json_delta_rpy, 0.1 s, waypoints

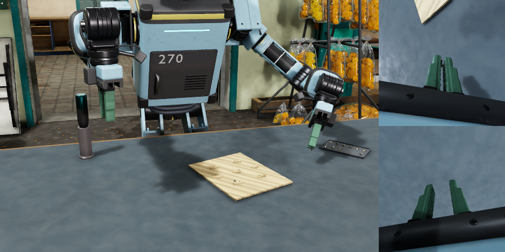R 681 -321 238, 1 0 -100, 96 27 1, 26. L 595 287 72, 47 -49 -73, -71 28 -65, 6. Base. Camera 1589 -350 513, -92 23 -32, 24 97 0

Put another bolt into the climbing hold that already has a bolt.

{"right": {"position": {"x": -0.5, "y": -0.5, "z": -0.7}, "rotation": {"roll": 0.1, "pitch": 0.5, "yaw": 0.6}}, "left": {"position": {"x": 20.6, "y": -81.5, "z": 6.5}, "rotation": {"roll": 20.2, "pitch": -4.4, "yaw": -23.7}, "grip": 0.05}}
